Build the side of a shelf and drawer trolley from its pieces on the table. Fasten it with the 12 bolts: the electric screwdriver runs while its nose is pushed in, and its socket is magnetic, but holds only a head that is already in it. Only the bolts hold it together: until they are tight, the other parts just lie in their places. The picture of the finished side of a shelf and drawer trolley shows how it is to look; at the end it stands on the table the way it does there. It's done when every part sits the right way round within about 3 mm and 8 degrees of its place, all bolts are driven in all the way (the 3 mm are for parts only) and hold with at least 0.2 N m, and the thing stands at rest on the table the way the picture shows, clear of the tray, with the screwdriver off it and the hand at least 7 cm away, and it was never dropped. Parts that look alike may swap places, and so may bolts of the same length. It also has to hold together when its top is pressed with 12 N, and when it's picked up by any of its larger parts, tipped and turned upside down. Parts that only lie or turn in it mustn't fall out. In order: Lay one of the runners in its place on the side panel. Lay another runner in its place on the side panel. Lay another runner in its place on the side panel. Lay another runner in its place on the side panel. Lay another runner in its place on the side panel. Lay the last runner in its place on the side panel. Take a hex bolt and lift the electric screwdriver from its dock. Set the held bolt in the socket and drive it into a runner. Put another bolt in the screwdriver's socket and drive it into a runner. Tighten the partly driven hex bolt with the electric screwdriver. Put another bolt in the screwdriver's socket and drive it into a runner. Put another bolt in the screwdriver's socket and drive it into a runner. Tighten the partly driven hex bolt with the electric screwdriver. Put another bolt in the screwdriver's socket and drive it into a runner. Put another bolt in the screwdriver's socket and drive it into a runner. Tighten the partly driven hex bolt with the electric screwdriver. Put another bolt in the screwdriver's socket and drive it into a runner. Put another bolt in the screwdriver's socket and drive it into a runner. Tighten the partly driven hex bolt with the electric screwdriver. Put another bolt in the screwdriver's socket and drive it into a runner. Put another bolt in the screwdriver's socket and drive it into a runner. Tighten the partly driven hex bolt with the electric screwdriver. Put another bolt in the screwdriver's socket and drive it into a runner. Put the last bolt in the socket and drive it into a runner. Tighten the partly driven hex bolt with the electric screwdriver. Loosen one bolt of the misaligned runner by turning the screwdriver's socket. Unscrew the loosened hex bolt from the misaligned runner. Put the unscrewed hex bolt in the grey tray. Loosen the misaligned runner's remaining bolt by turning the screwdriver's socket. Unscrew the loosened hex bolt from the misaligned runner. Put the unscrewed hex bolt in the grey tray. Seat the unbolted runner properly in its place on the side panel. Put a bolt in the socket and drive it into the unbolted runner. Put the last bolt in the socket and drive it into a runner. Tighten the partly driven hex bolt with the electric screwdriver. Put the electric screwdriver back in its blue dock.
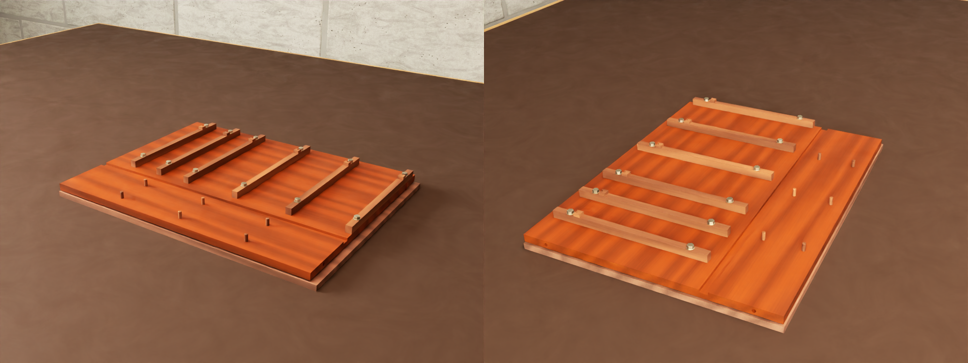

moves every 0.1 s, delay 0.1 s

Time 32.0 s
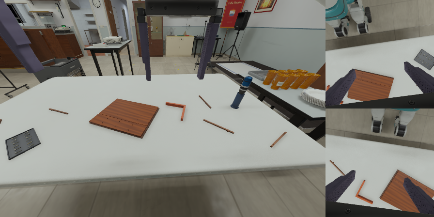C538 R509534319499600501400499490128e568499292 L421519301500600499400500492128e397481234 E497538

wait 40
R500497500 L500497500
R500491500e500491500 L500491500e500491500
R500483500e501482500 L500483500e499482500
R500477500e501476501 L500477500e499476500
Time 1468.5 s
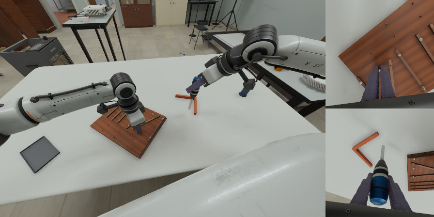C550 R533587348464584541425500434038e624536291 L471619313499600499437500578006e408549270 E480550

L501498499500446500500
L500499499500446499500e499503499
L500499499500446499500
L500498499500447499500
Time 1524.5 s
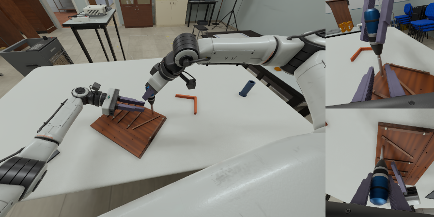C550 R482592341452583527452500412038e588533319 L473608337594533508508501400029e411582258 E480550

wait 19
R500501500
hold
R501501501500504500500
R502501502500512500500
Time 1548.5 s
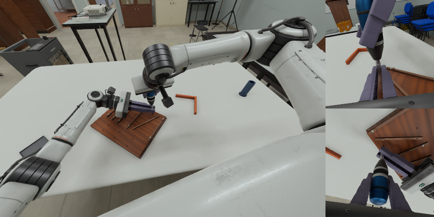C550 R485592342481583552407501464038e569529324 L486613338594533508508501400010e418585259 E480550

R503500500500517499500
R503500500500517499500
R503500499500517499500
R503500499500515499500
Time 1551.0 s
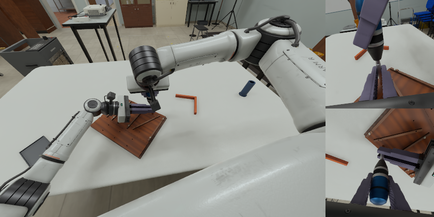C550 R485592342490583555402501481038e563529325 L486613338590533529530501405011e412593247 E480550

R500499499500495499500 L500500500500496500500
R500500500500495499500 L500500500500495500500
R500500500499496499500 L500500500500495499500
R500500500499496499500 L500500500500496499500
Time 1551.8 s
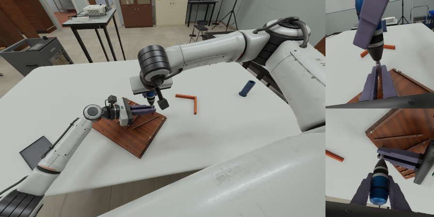C550 R485592342482583553405501468038e568529324 L486613338585534541543501410011e409596241 E480550

R500500500499496499500 L499500500500495500500
R500500500500495499500 L499500500500496500500
R500500500500495499500 L499500500500496499500
R500500500500496499500 L499500500500495500500
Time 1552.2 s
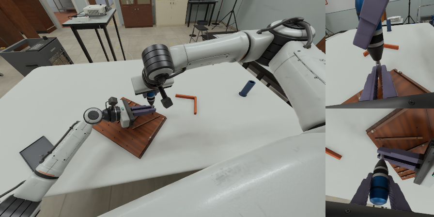C550 R485592342479583552408501461038e570530324 L486613338582534547549501413010e409597238 E480550

R500500500500496499500 L500500500500495500500
R500500500500495499500 L500500500500496500500
R500500500500495499500 L500500500500496500500
R500500500500496499500 L500500500500496500500
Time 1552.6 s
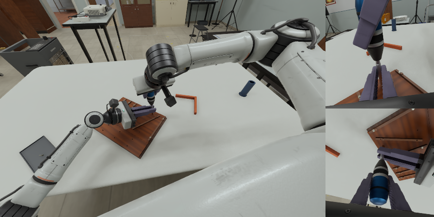C550 R484592342475583550411501455038e573530324 L486613338578534553555501417010e408598236 E480550

R500500500500496499500 L500500500500496500500
R500500500500496499500 L500500500501496500500
R500500500500496499500 L500500500501496500500
R500500500500495499500 L500500500500496500500
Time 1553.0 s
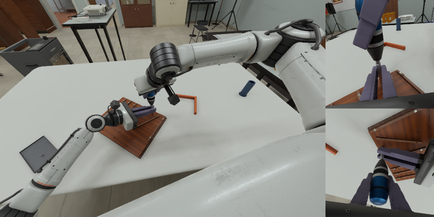C550 R484592342472583548414501449038e575530323 L486613338574534558561501421010e408599233 E480550

R500500500500495499500 L500500500500496500500
R500499499500496499500 L500500500501496500500
R500499499500496499500 L500500500501496499500
R500500500500495499500 L500500500500496500500e500503496
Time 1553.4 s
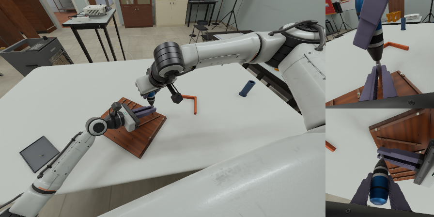C550 R484592342469583546418501443038e577530323 L486613339570534563566501425011e408600231 E480550

R500500500499495499500 L500500500500495500500
R500500500499496499500 L500500500500495500500
R500500499500496499500 L500500500501496500500
R500500499500495499500 L500500500501496500500
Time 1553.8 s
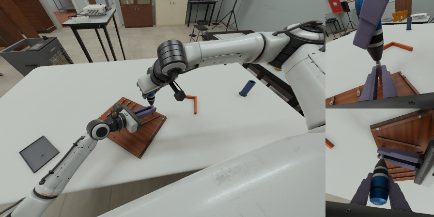C550 R484592342466583544422501438038e579531322 L486612339565534568572501430011e410602229 E480550

R500500499500496499500 L500500500500497500500e509507493
hold
hold
hold
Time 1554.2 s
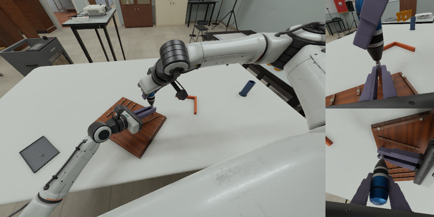C550 R483592342464583542425501434038e580531322 L486613339562534570575501433011e413604227 E480550

L500500500500499500500
hold
hold
hold
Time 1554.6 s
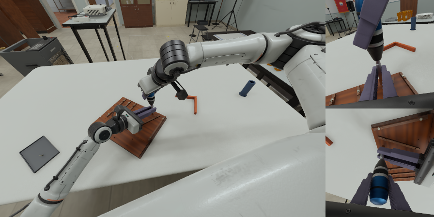C550 R483592342464583542425501434038e580531322 L486613339562533571575501434011e413605227 E480550

hold
hold
hold
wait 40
L500500500500500500515
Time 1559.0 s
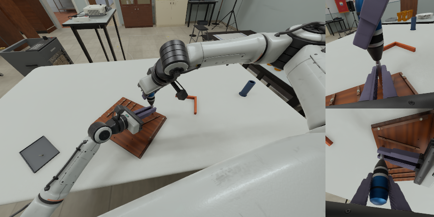C550 R483592342464583542425501434038e580531322 L486613339562533571575501434011e413605227 E480550

L500500500500500500509
hold
hold
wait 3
L501500499500505500500
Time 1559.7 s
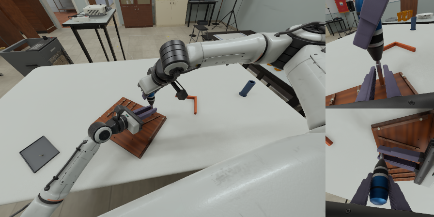C550 R483592342464583542425501434038e580531322 L486613339562533571575501434020e413605227 E480550

L502501499500512500500
L500501500500516500500
L500500500500517500500
L501499499500517500500
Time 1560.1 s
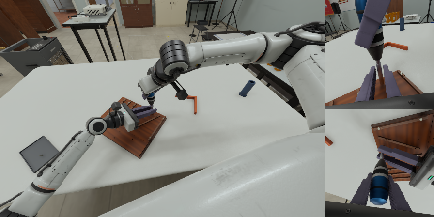C550 R483592342464583542425501434038e580531322 L486613339574534559562501421020e408599232 E480550

L502499498500517500500
L501499498500518500500
L500500498500518500500
L501500498500517500500
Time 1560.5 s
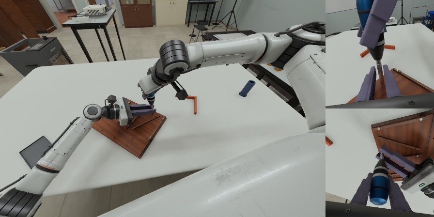C550 R483592342464583542425501434038e580531322 L486613338587533537539501408020e409595242 E480550

L501500497500517501500
L501500498500513501500
L501500499
hold
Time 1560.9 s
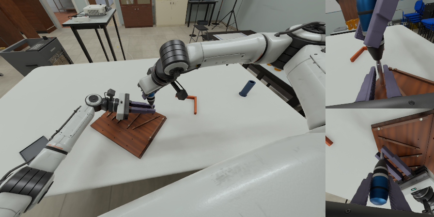C550 R483592342464583542425501434038e580531322 L486613338593533517518501402020e414589253 E480550

L499500500500500500480
hold
hold
hold
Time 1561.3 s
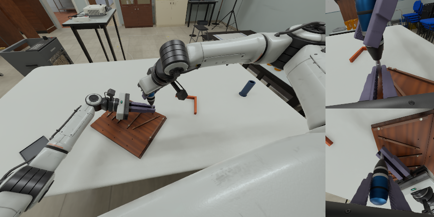C550 R483592342464583542425501434038e580531322 L486613338593533517517501402010e414589253 E480550

hold
hold
hold
hold
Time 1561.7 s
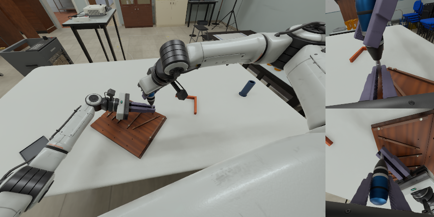C550 R483592342464583542425501434038e580531322 L486613338593533517518501402010e414589253 E480550

hold
hold
hold
hold
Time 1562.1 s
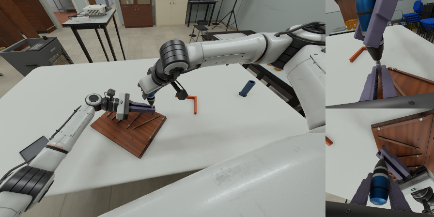C550 R483592342464583542425501434038e580531322 L486613338593533517518501402010e414589253 E480550

hold
hold
hold
hold
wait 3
